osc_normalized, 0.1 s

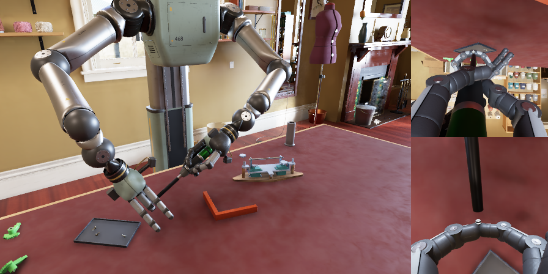R 474 -354 798, 0 50 -87, 100 0 0, 0, tips 0 -7 128, 23 92 137, 0 5 130, -23 92 137. L 485 -215 885, 3 -87 -49, 100 2 2, 22, tips 0 10 145, 23 5 140, 0 -30 149, -23 3 141. Base. Camera 1122 -569 1256, -79 50 -35, 54 84 -2

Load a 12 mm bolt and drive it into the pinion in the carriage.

[0.000, 0.000, 0.000, 0.000, 0.000, 0.000, 1.00, 0.000, 0.000, 0.000, 0.000, 0.000, 0.000, 0.000, 0.000, 0.000, 0.000, 0.000, 0.000, -0.002, -0.010, -0.009, -0.002, -0.087, -0.053, 0.89, 0.000, 0.000, 0.000, 0.000, 0.000, 0.000, 0.000, 0.000, 0.000, 0.000, 0.000, 0.000, 0.000, 0.000, 0.000]
